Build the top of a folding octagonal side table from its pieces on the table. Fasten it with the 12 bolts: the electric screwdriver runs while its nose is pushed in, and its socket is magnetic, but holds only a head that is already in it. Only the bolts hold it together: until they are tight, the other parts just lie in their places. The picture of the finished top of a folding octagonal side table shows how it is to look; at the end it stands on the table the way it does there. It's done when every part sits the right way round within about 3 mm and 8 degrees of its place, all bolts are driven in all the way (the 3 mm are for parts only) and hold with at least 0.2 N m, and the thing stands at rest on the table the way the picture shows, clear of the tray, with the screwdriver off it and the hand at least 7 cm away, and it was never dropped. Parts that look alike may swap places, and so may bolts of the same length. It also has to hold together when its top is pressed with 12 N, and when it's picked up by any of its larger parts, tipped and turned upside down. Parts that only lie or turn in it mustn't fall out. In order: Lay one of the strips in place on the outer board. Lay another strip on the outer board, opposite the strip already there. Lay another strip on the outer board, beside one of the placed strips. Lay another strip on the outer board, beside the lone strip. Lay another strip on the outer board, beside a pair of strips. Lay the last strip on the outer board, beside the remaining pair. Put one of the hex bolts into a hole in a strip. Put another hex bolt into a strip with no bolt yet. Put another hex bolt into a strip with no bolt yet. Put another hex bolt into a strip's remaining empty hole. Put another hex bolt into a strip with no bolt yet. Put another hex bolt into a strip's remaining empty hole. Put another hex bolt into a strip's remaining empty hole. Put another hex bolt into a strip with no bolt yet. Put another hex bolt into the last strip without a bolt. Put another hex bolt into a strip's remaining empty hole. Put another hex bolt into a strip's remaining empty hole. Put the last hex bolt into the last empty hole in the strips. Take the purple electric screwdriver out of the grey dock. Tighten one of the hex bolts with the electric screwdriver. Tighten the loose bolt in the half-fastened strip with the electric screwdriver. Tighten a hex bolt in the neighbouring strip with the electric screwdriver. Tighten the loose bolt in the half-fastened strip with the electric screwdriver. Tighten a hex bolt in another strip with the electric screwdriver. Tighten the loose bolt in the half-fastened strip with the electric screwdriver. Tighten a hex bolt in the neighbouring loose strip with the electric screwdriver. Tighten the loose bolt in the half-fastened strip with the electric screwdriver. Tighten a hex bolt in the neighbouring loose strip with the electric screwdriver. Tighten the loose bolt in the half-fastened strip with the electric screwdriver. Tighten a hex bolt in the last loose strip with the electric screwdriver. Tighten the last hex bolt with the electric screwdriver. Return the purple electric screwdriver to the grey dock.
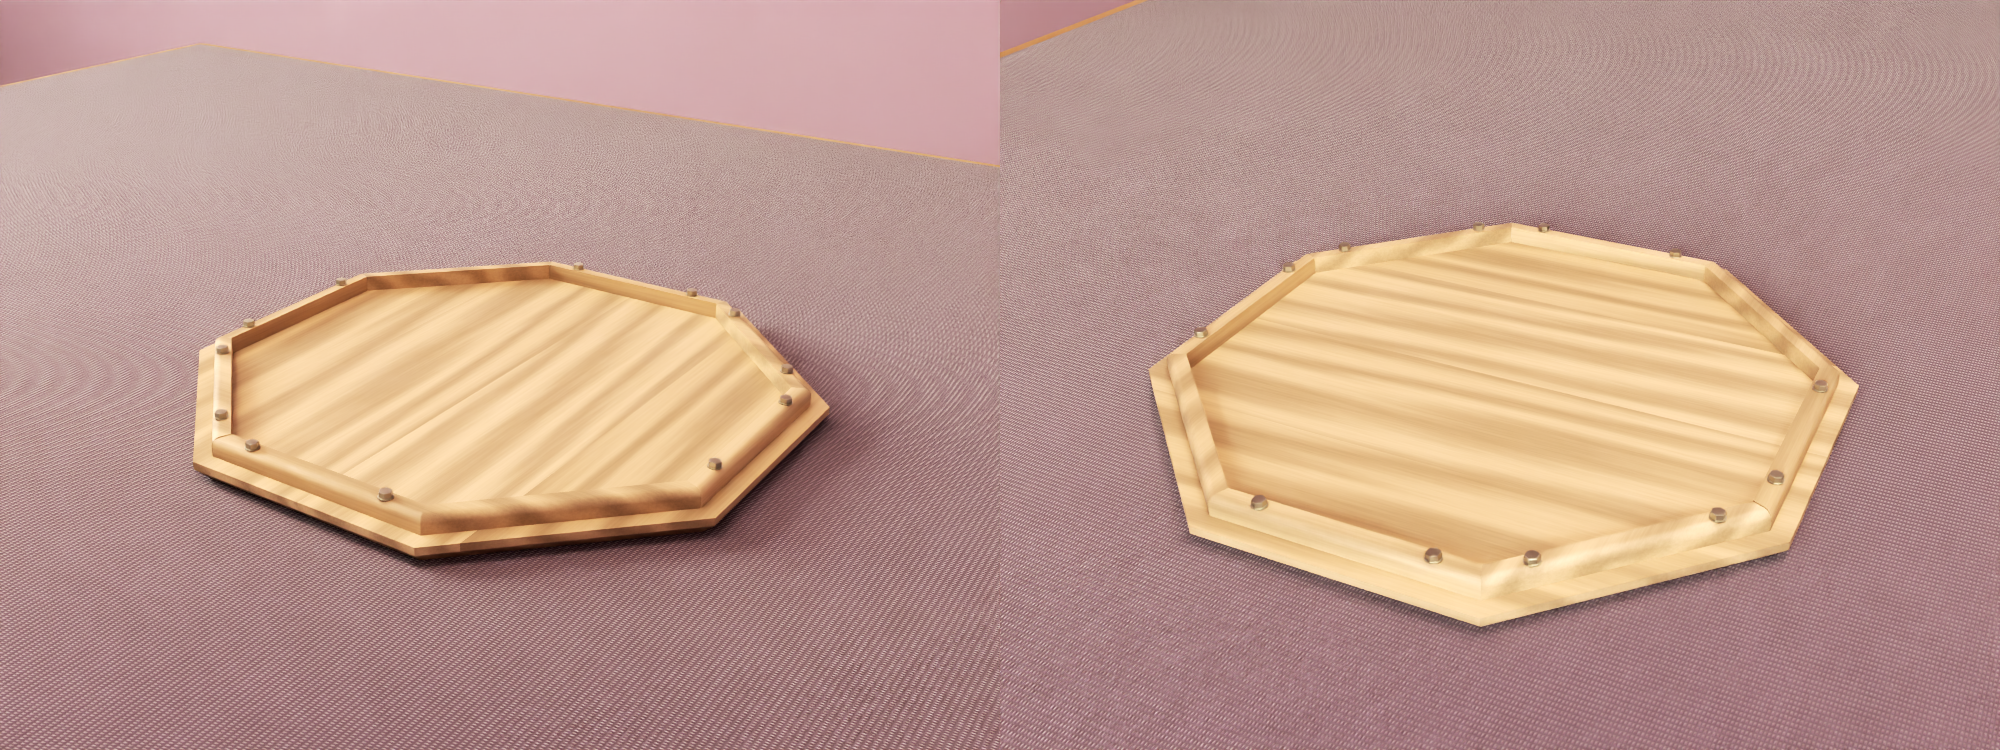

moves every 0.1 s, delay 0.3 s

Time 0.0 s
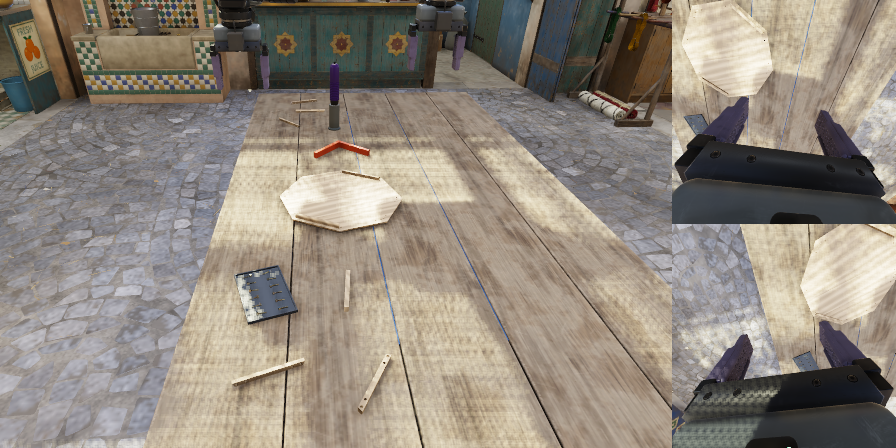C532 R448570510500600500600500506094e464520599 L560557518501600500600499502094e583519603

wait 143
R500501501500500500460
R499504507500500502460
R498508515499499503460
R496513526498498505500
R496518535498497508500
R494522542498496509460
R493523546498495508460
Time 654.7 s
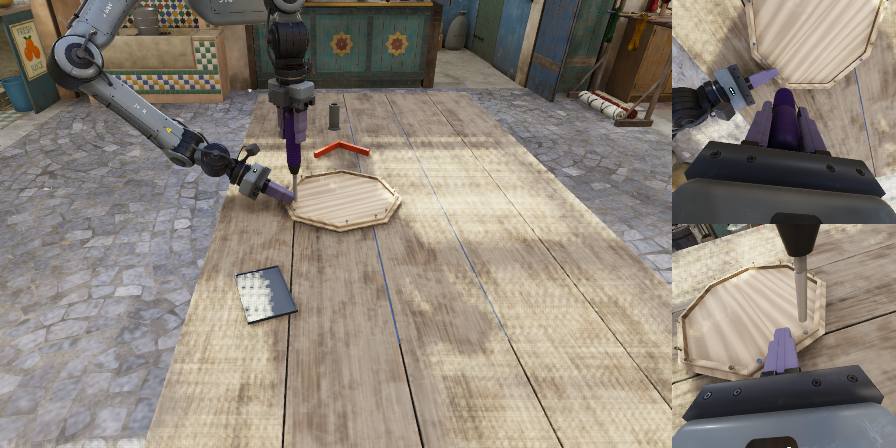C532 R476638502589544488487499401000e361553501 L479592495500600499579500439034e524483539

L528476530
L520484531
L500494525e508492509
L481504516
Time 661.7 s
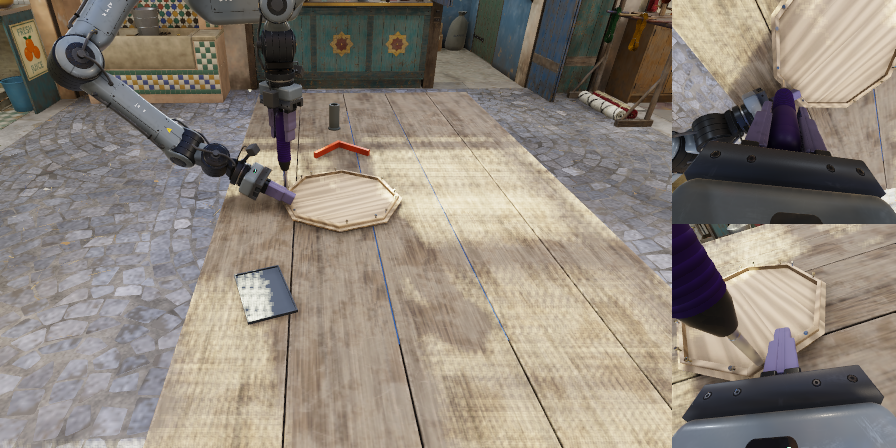C532 R477638502589544488487499401000e361553501 L471598512499600500580500439034e524486538

hold
hold
L500503501
hold
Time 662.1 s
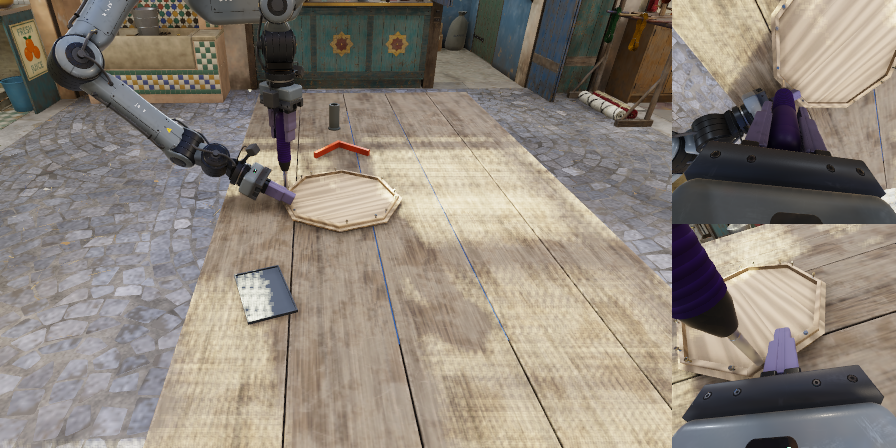C532 R477638502589544488487499401000e361553501 L471599512499600500580500439034e524486538

L500503501
hold
hold
hold
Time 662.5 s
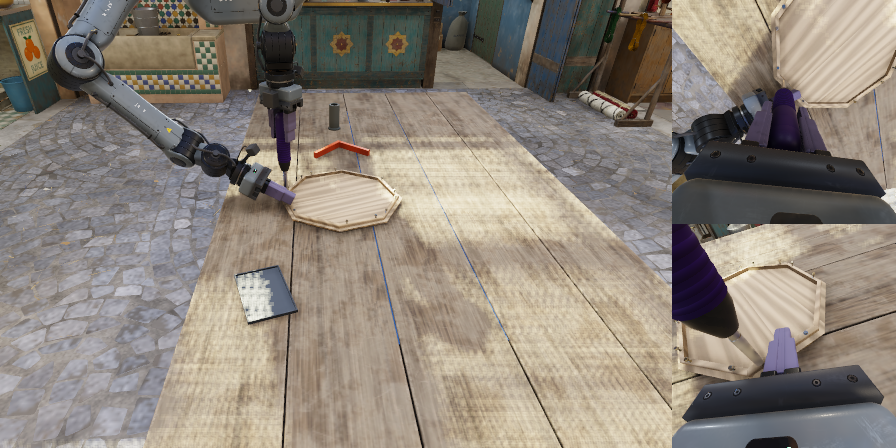C532 R477638502589544488487499401000e361553501 L471599512500600500580500439034e524486538

L501503500
hold
hold
hold
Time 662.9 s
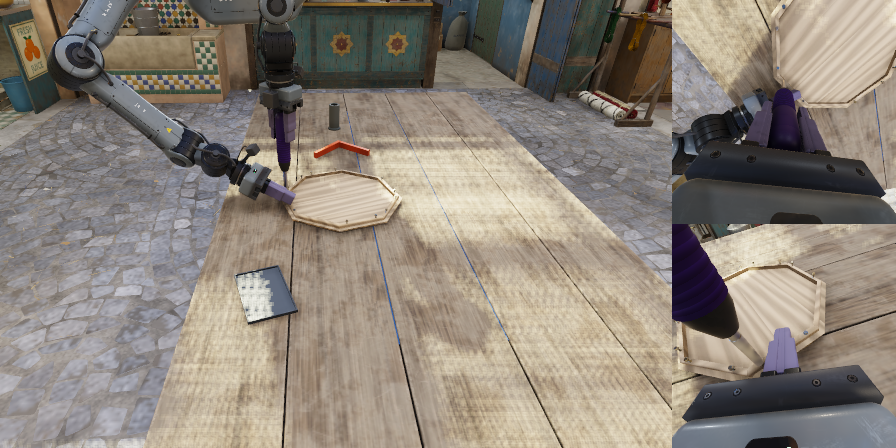C532 R477638502589544488487499401000e361553501 L471599512500600500579500439034e524486538

L500502501
Le497498499
hold
L500503501
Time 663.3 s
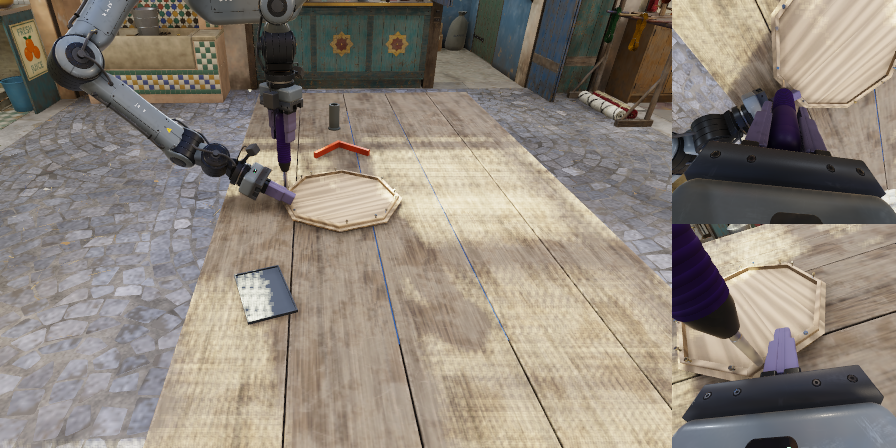C532 R477638502589544488487499401000e361553501 L471599512499600500580501439034e524486538

hold
L500503501
hold
hold
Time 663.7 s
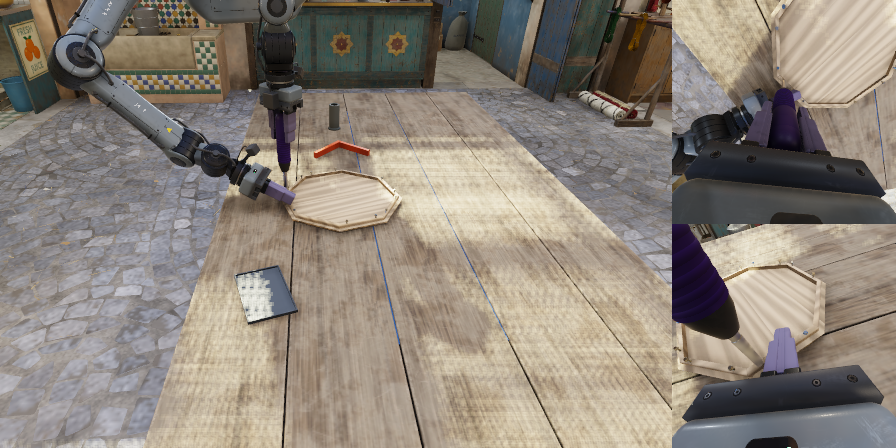C532 R477638502589544488487499401000e361552501 L471599512500600500580500439034e523486538

L500503500
hold
L500503501
hold
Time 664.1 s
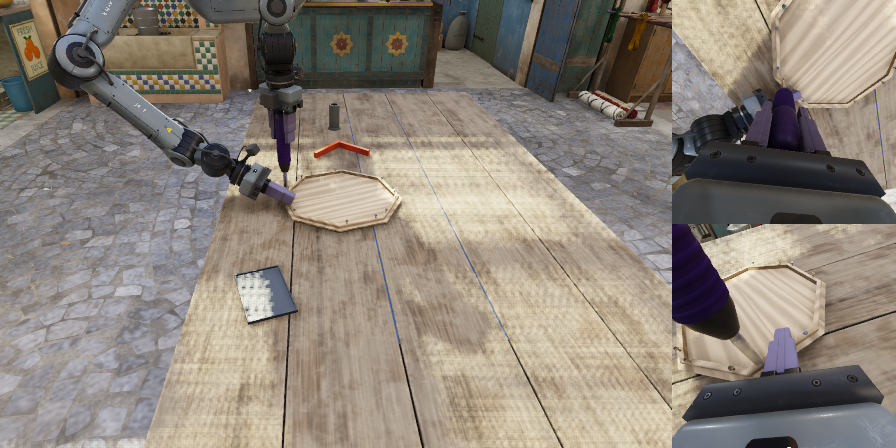C532 R477638502589544488487499401000e361552501 L471599512500600500580500439034e523486538

L501503501
L501504501
hold
hold
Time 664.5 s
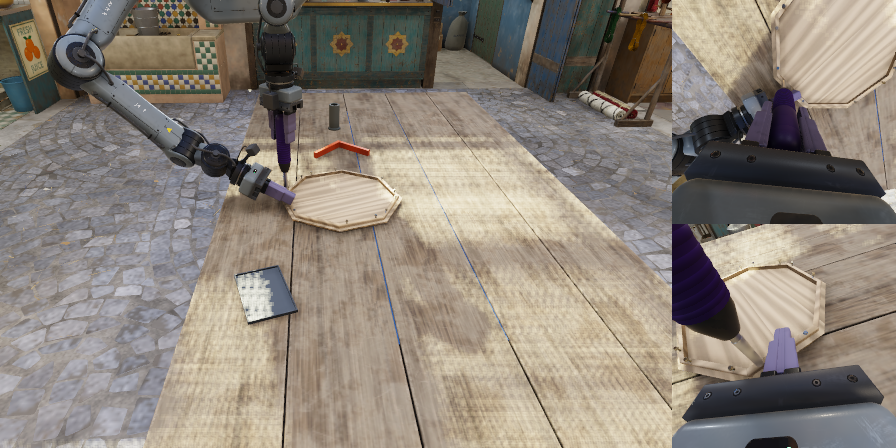C532 R477638502589544488487499401000e361552501 L471600512500600500580500439034e523486538

L500503500
hold
hold
hold
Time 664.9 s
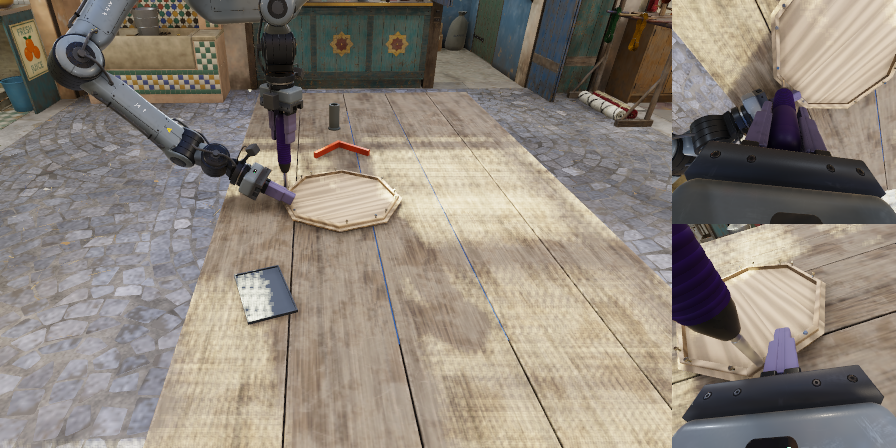C532 R477638502589544488487499401000e361552501 L471600512499600500580500439034e524486538

hold
L500504501
hold
hold
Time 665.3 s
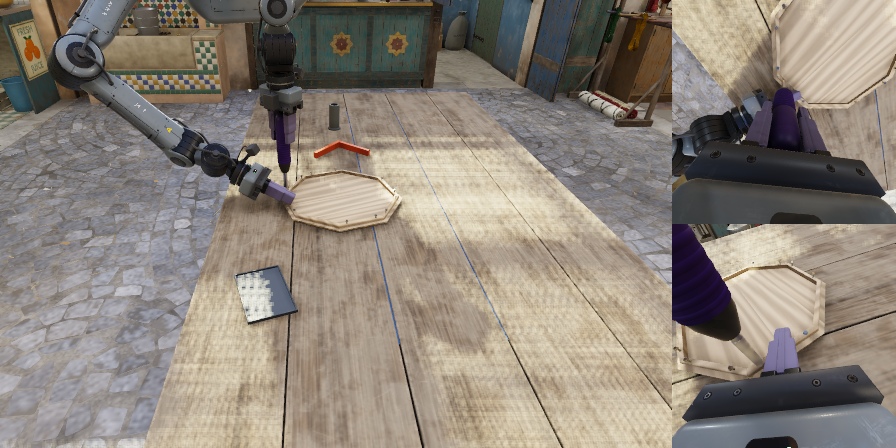C532 R477638502589544488487499401000e361552501 L471600511500600500580500439034e523486538

hold
hold
hold
hold
hold
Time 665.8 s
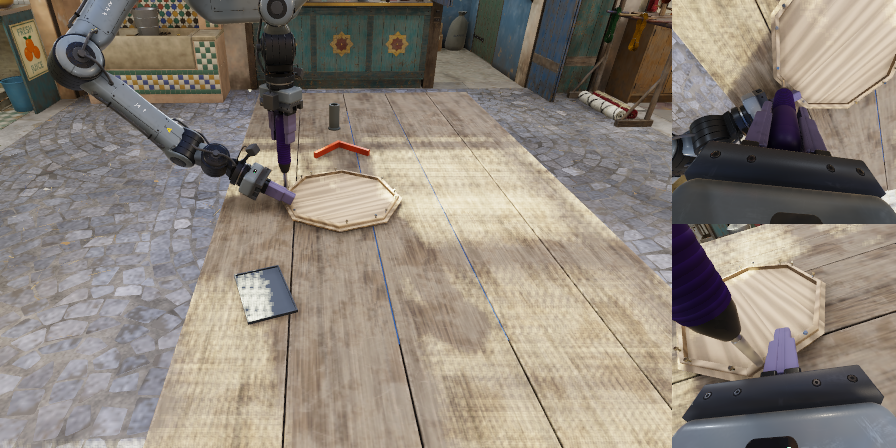C532 R477638502589544488487499401000e361552501 L471600512500600500580500439034e523486538

hold
hold
hold
hold
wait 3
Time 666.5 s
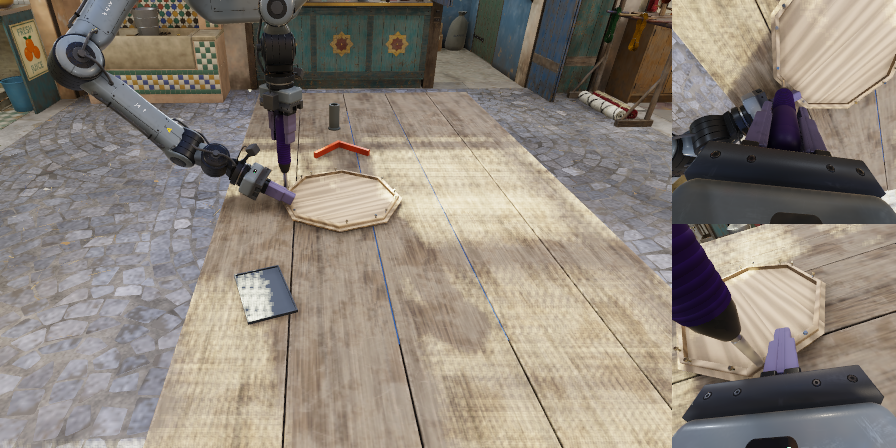C532 R477638502589544488487499401000e361552501 L471600512500600500580500439034e523486538

hold
hold
hold
hold
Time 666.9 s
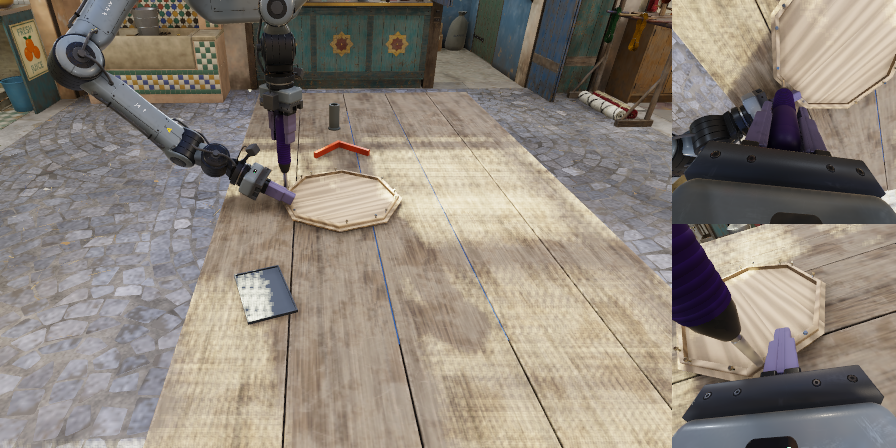C532 R477638502589544488487499401000e361552501 L471600512500600500580500439034e523486538

hold
hold
hold
hold
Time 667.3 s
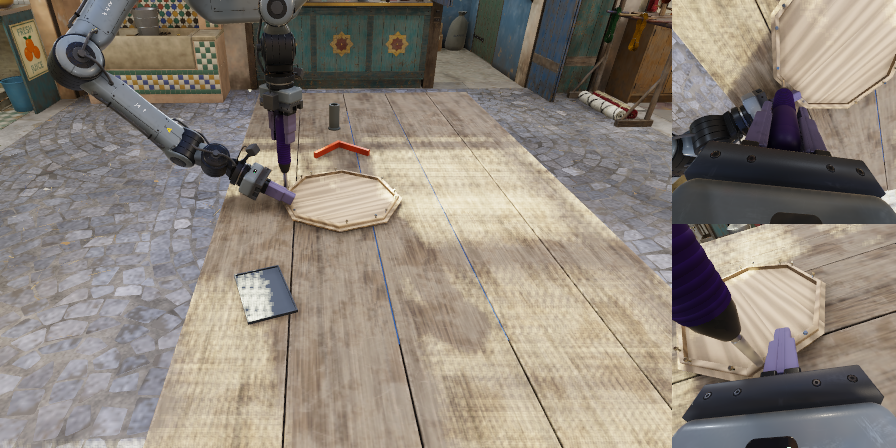C532 R477638502589544488487499401000e361552501 L471600512500600500580500439034e523486538

hold
hold
hold
hold
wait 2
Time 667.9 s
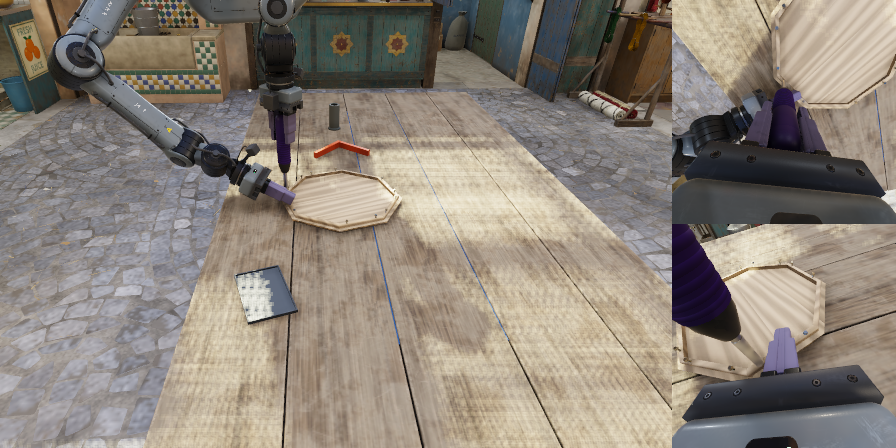C532 R477638502589544488487499401000e361552501 L471600512500600500580500439034e523486538

hold
L500505501
L500504501
hold
hold
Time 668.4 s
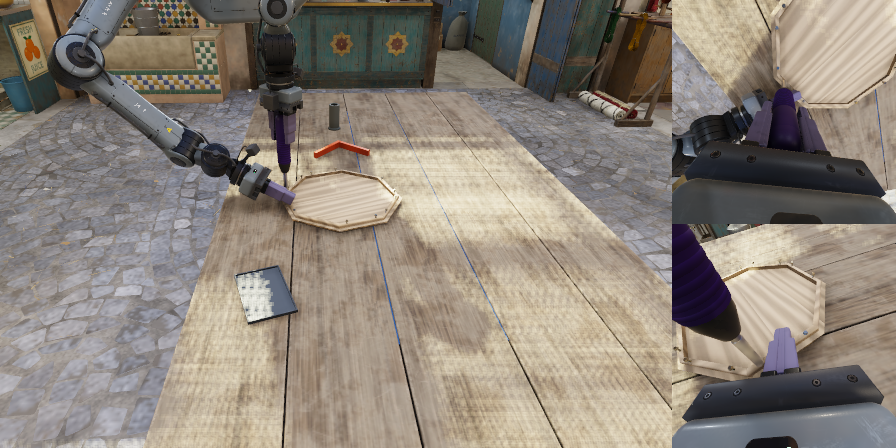C532 R477638502589544488487499401000e361552501 L471600512500600500579500439034e523486538

hold
hold
hold
hold
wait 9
